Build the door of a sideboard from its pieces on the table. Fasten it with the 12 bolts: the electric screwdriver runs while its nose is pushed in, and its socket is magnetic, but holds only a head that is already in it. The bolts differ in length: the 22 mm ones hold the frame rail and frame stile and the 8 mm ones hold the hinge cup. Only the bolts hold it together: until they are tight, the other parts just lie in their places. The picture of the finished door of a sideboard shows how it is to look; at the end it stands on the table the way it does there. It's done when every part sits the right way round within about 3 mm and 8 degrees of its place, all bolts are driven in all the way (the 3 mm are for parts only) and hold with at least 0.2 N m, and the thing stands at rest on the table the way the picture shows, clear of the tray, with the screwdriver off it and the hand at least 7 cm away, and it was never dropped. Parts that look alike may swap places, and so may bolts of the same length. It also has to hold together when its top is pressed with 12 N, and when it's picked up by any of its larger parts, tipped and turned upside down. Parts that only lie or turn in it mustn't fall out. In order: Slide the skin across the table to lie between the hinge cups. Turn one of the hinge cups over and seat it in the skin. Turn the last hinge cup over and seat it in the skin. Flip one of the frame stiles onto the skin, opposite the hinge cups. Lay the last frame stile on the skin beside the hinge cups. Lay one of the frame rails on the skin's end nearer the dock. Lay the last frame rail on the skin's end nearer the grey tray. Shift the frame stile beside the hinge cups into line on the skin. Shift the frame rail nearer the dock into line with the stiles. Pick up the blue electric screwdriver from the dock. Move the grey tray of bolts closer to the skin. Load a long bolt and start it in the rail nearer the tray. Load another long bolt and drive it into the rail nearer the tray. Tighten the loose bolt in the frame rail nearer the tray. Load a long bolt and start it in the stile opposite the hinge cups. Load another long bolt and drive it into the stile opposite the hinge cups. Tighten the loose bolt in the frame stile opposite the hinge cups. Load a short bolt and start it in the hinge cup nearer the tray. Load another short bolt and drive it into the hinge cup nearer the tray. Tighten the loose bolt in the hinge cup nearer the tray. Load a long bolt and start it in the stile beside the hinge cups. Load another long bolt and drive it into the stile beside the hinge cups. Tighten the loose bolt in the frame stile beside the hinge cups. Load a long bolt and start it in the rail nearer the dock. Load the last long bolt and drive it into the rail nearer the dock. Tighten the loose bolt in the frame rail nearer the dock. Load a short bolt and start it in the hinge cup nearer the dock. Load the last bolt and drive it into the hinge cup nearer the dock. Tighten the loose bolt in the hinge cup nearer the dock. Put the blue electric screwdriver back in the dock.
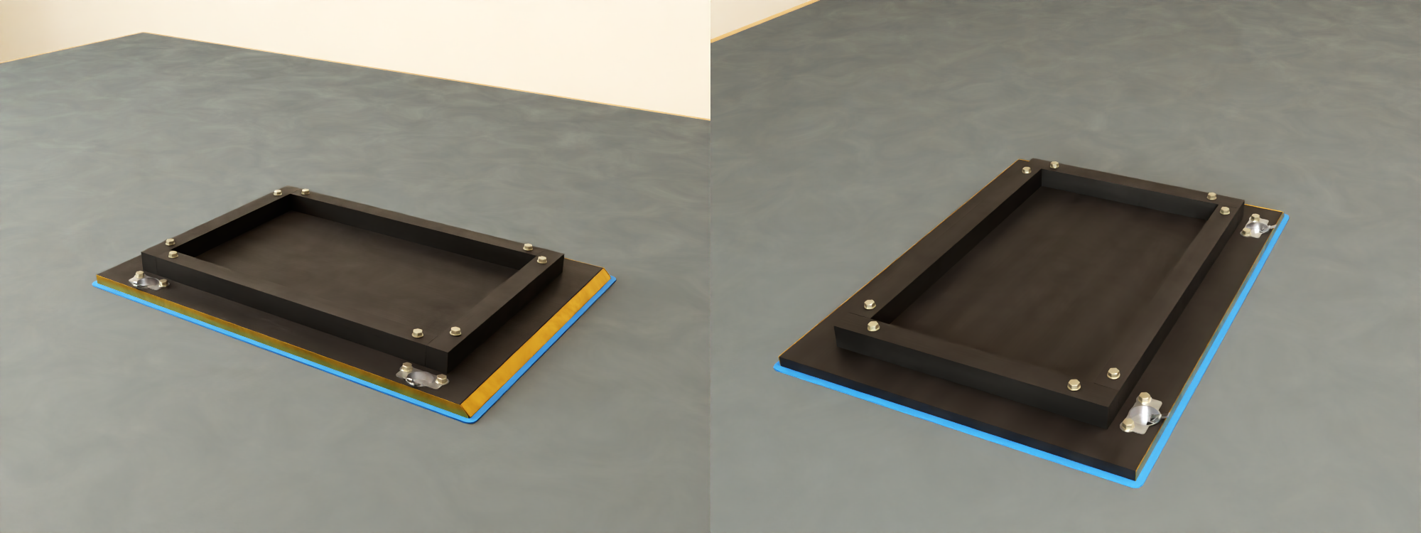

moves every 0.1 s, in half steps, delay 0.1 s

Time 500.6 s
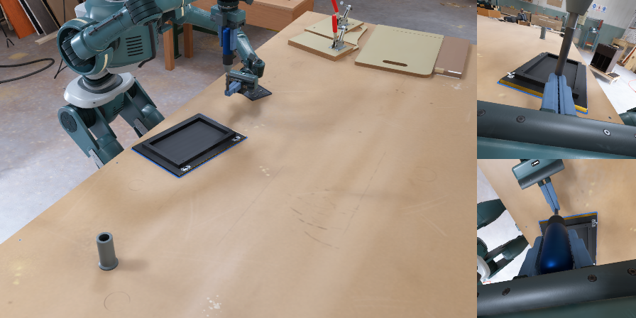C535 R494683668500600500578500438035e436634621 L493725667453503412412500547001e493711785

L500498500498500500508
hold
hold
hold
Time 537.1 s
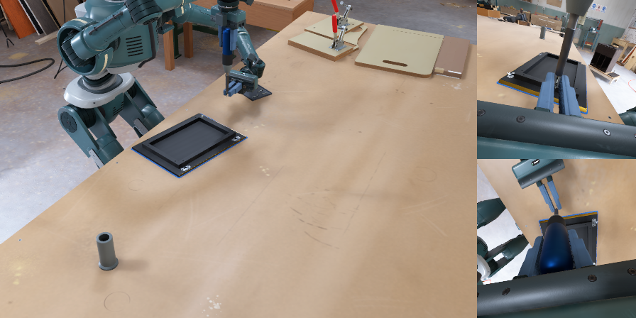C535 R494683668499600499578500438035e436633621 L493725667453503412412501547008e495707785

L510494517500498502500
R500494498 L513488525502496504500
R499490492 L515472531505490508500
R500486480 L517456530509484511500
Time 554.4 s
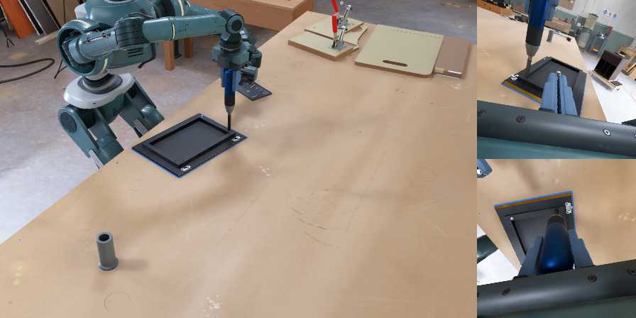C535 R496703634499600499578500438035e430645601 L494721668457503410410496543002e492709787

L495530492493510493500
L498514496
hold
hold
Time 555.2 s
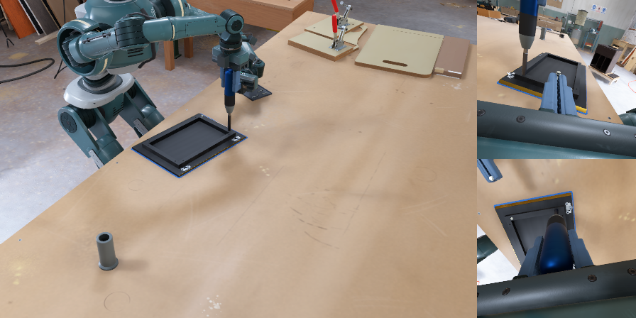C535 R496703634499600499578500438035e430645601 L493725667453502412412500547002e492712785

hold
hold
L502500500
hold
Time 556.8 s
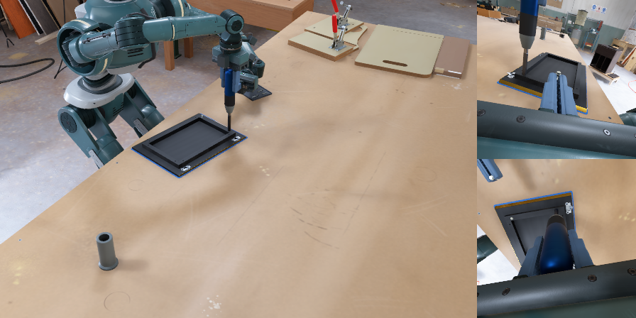C535 R496703634499600499578500438035e430645601 L493725667453502412412500547002e492713785

hold
R498504500
R498500500
R500490500
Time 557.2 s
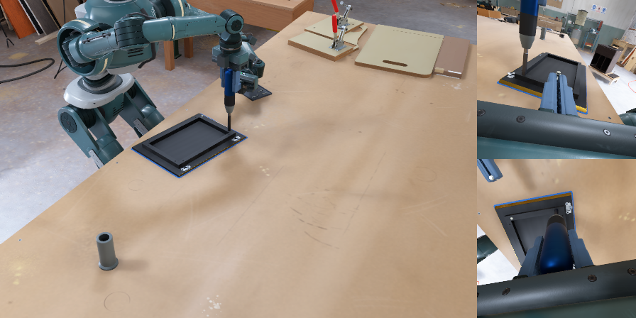C535 R496702634499600499578500438035e430645601 L493725667453502412412500547002e492713785

R498480502
R489466511
R476462523
R459470534
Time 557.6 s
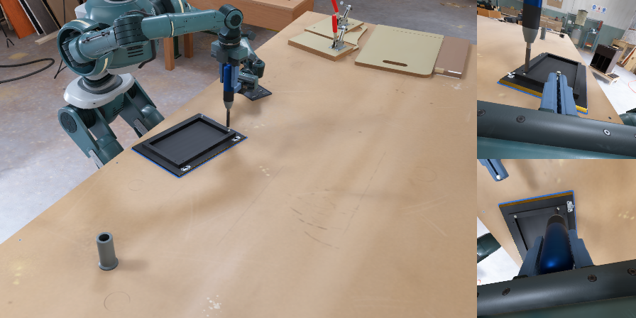C535 R494697636499600499579500438035e429642601 L493725667453502412412500547002e492712785

R446478546
R434488559e476472496
R430500563
R437510557
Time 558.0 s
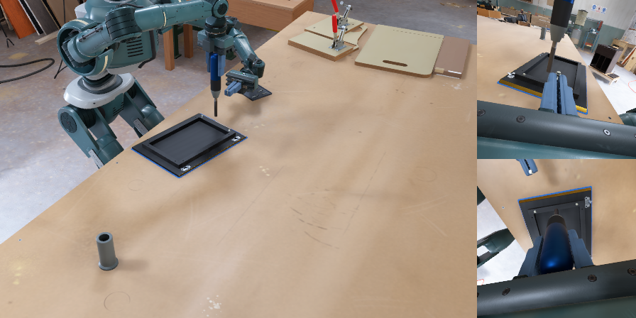C535 R481695648499600499579500438035e424637600 L493725667453502412412500547002e492712785

R452516543
R467518530
R480518518
R491516507e500498500
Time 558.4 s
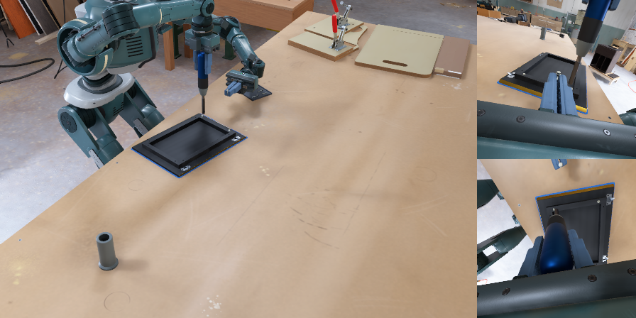C535 R473699655499600499578500438035e423636600 L493725667453502412412500547002e492712785

R498512500
R500504500
R500504500
R500510500
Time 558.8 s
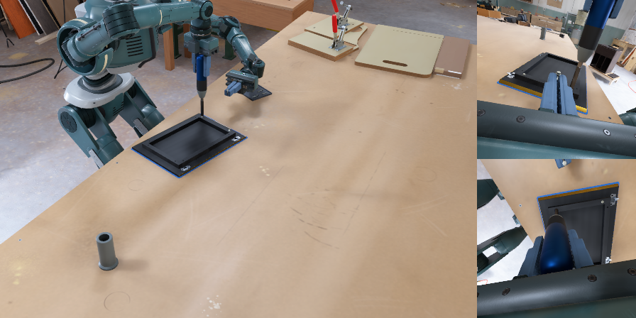C535 R472701655499600499578500438035e423636601 L493725667453502412412500547002e492712785

R500516500
hold
hold
R500502498
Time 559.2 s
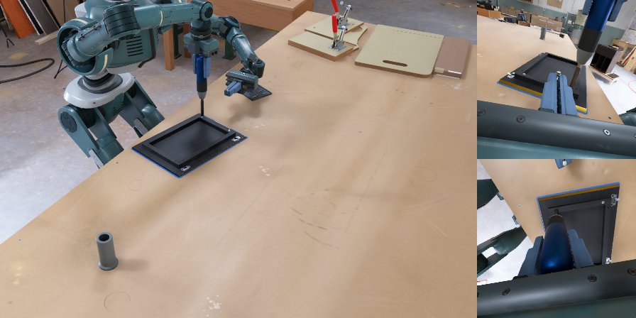C535 R472702655499600499578500438035e424637600 L493725667453502412412500547002e492712785

R500496498
hold
R500500500
hold
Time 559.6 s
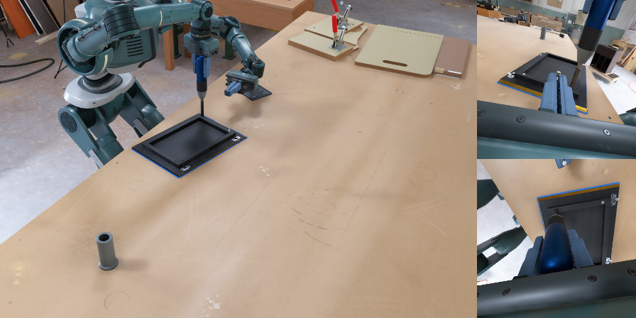C535 R472702655499600499578500438035e423637600 L493725667453502412412500547002e492712785

hold
hold
hold
R500502500
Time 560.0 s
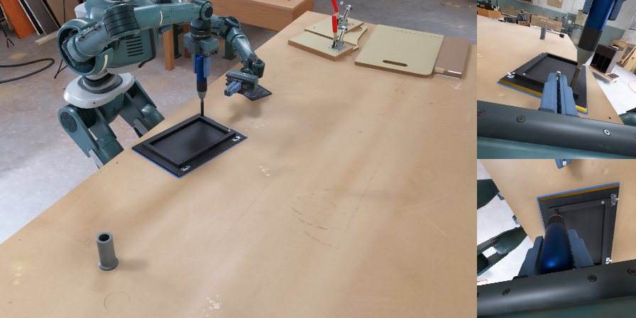C535 R472702655499600499578500438035e424637600 L493725667453502412412500547002e492712785

R500504500
R500508500
R500512500
R500512500
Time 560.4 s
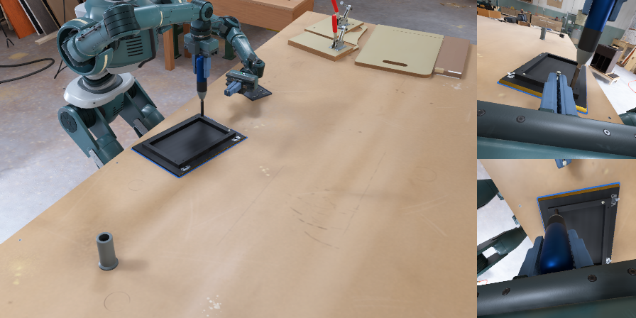C535 R472702655499600499578500438035e424637600 L493725667453502412412500547002e492712785

hold
hold
R500508500
hold
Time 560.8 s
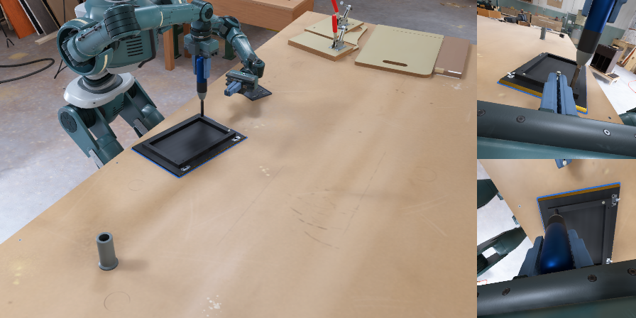C535 R473703655499600499578500438035e424637600 L493725667453502412412500547002e492712785

hold
hold
hold
R500508498
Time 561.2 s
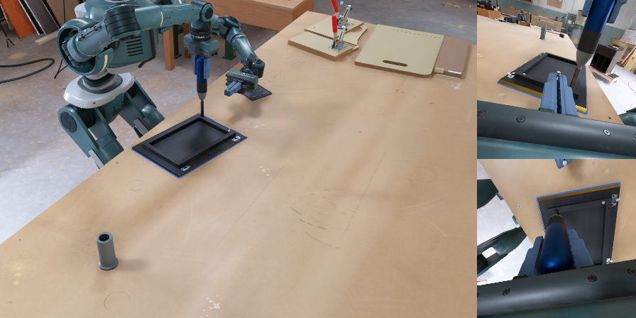C535 R473703655499600499578500438035e424637600 L493725667453502412412500547002e492712785

hold
hold
R500508500
hold
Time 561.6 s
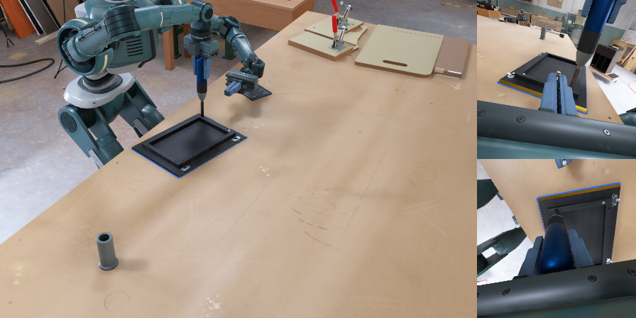C535 R473703655499600499578500438035e424637600 L493725667453502412412500547002e492712785

hold
hold
hold
hold
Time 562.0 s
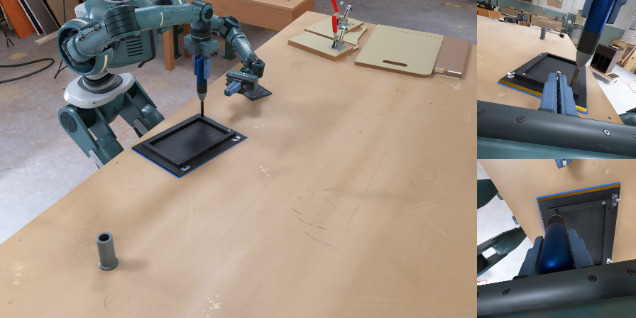C535 R473703655499600499578500438035e424637600 L493725667453502412412500547002e492712785

hold
hold
hold
hold
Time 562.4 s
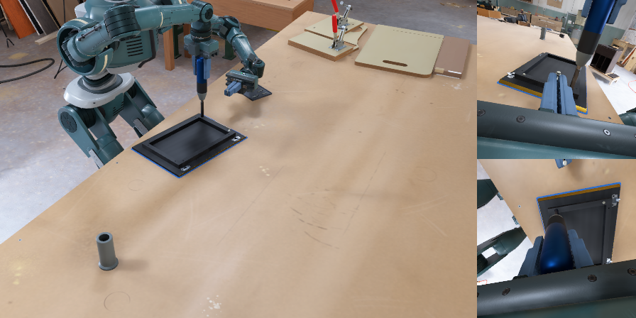C535 R473703655499600499578500438035e424637600 L493725667453502412412500547002e492712785

hold
R500508500
hold
hold
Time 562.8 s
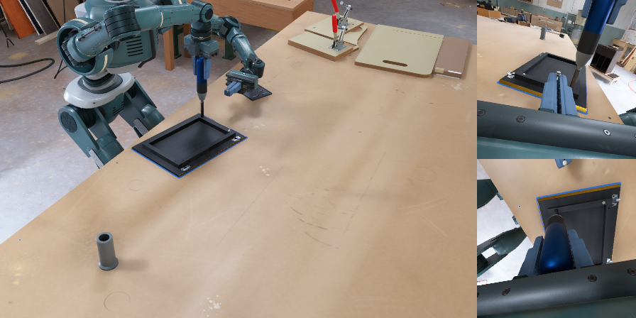C535 R473703655499600499578500438035e424637600 L493725667453502412412500547002e492712785

hold
hold
hold
R500508500
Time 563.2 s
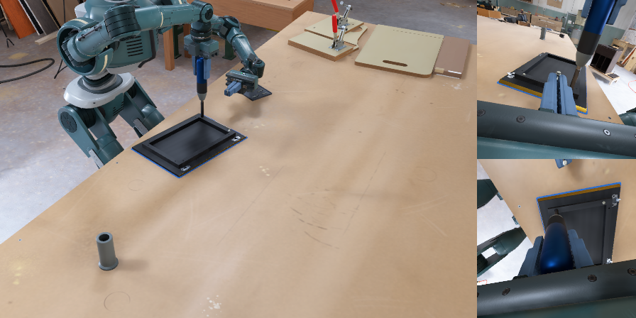C535 R473703655499600499578500438035e424637600 L493725667453502412412500547002e492712785

hold
hold
hold
hold
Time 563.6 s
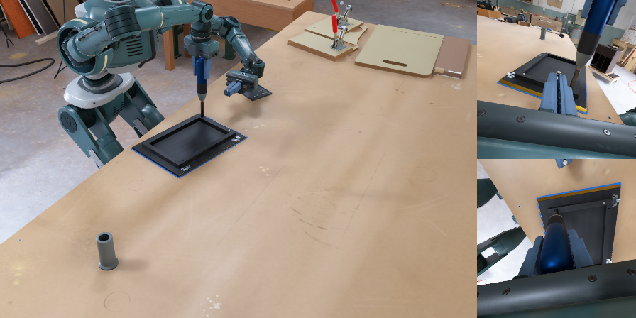C535 R472703655499600499579500438035e424637600 L493725667453502412412500547002e492712785

hold
R500508500
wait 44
R500506500
R500502500
R500492500
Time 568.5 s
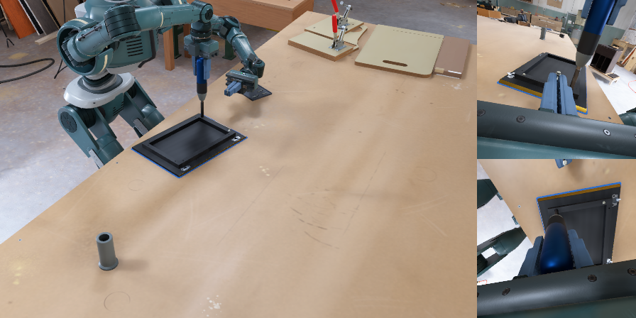C535 R472703655499600499578500438035e424637600 L493725667453502412412500547002e492712785

R500482500
R506466503
R513446511
R528436519
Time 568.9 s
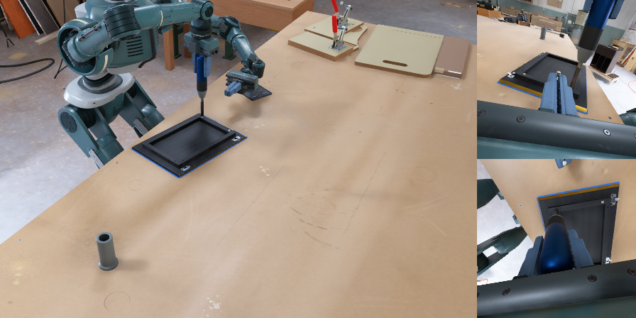C535 R473698656499600499578500438035e424635602 L493725667453502412412500547002e492712785

R543430526e517476545
R556432533
R562440538
R562454536
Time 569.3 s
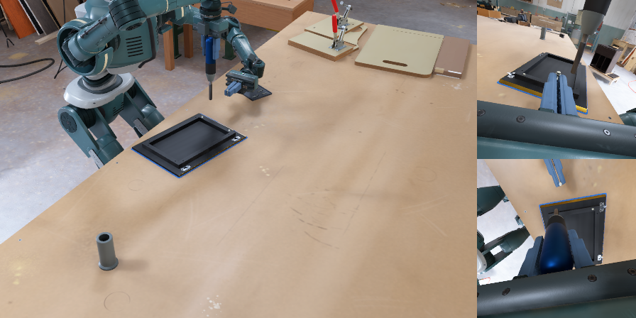C535 R483684662498600499578501438035e430632613 L493725667453502412412500547002e492712785

R551472531
R536492520
R522504514
R509510505
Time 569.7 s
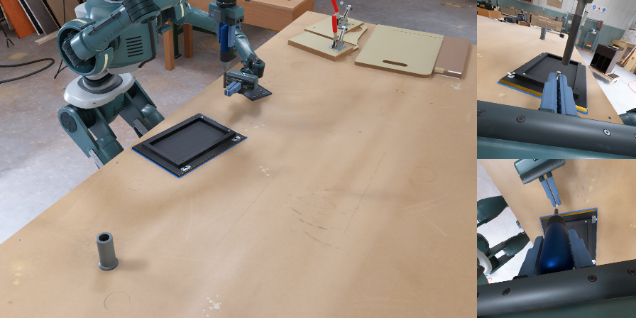C535 R493680668499600499578500438035e436633622 L493725667453502412412500547002e492712785

R502510502
R500506500
R500502500
R500500500
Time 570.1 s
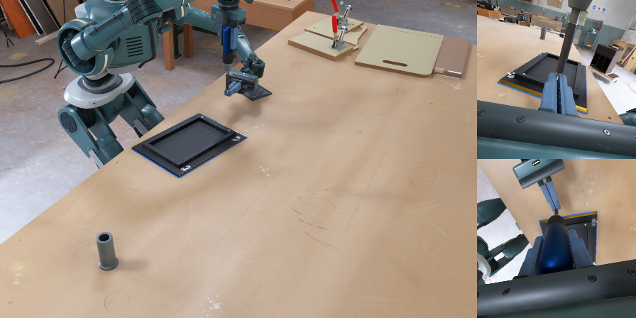C535 R494682668499600499578500438035e436634622 L493725667453502412412500547002e492712785

hold
L500498500
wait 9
R500498498
R500496498
R500496500
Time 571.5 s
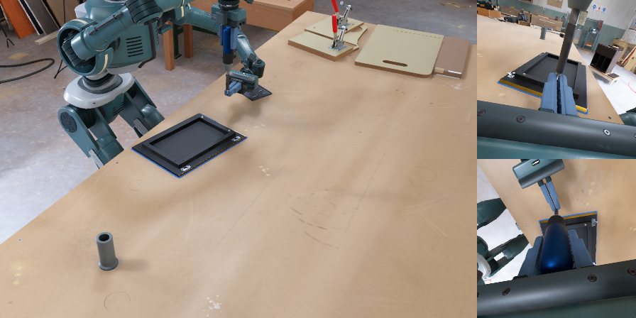C535 R494682668499600499578500438035e436634622 L493725667453502412412500547002e492712785

R500498502
R500502502
R500506500
R500510500
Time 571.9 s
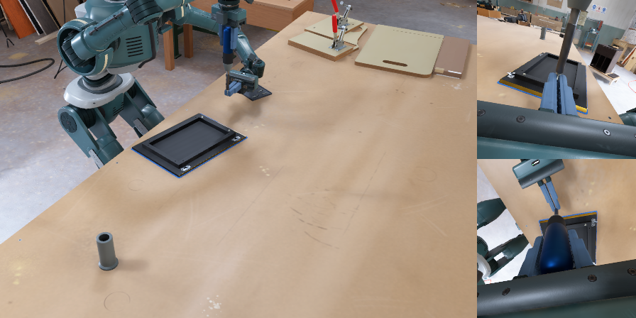C535 R494682668499600499578500438035e436634622 L493726667453502412412500547002e492712785

R500510500
R500512500
R500510500
R500508500
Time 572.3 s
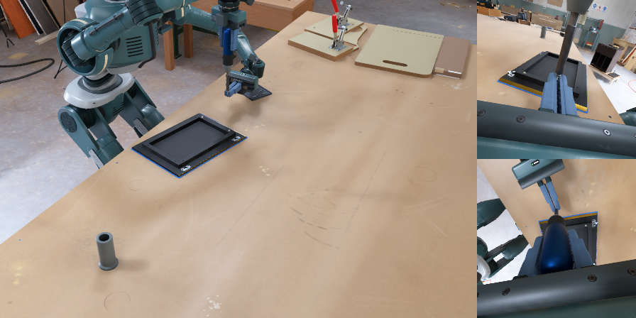C535 R494683668499600499579500438035e436634621 L493726667453503412412500547002e492712785

hold
R500502500
R500498500500500500500
R498496500
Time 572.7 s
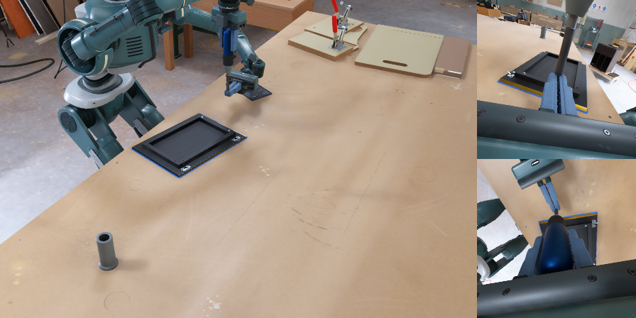C535 R494683668499600499579500438035e437634622 L493726667453503412412500547002e492712785

R498498500
hold
R500500500 L500498500498500500508
L500498500500500500490
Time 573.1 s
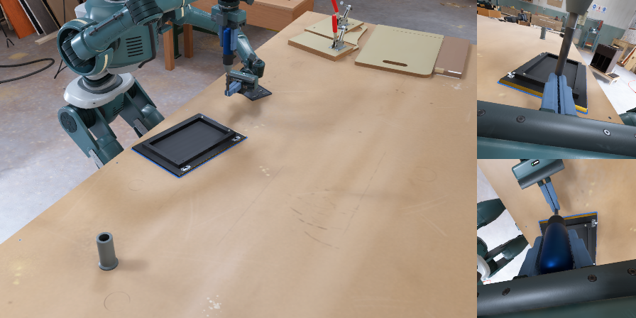C535 R494683668499600499579500438035e436634621 L493725667453502412412500547001e492712785

L500500500500500500500
hold
hold
L498498500
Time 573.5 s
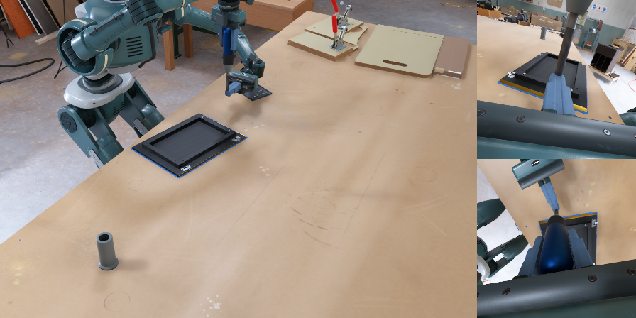C535 R494683668499600499579500438035e436634621 L493725667453502412412500547000e492712785

hold
hold
hold
hold
hold
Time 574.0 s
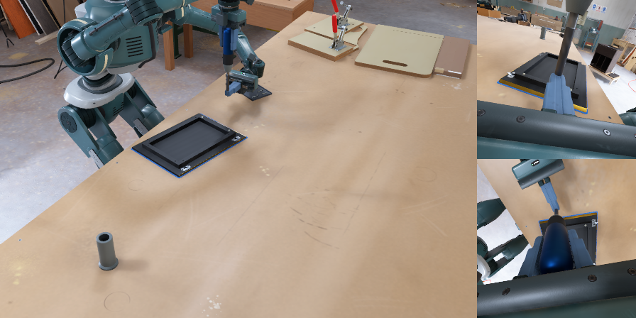C535 R494683668499600499579500438035e436634622 L493725667453502412412500547000e492712785

hold
hold
hold
hold
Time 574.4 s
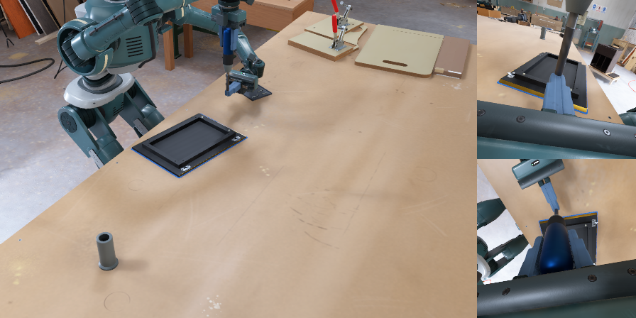C535 R494683668499600499579500438035e436634622 L493725667453502412412500547000e492712785

hold
hold
hold
hold
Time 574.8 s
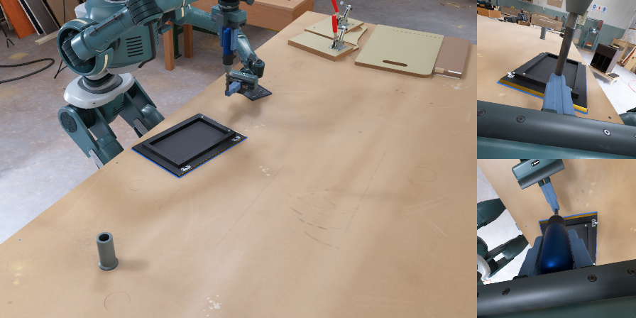C535 R494683668499600499579500438035e436634622 L493725667453502412412500547000e492712785

hold
hold
hold
hold
